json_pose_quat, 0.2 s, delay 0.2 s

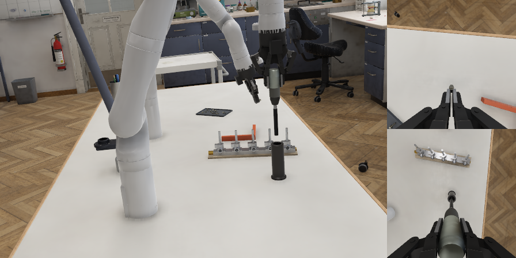R 483 -205 315, 0 0 -100, 100 0 0, 32. L 518 375 109, 28 3 -96, 10 -100 0, 3. Camera 217 -1520 623, 1 95 -31, 99 -4 -10
{"right": {"position": [0.483, -0.205, 0.315], "rotation": [0.001, -0.708, -0.707, 0.001], "gripper": 0.032}, "left": {"position": [0.518, 0.375, 0.109], "rotation": [0.009, -0.989, -0.047, -0.140], "gripper": 0.003}}

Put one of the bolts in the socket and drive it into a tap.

{"right": {"position": [0.486, -0.193, 0.315], "rotation": [0.001, -0.698, -0.716, -0.011], "gripper": 0.022}, "left": {"position": [0.530, 0.330, 0.112], "rotation": [-0.036, -0.965, 0.179, -0.186], "gripper": 0.000}}
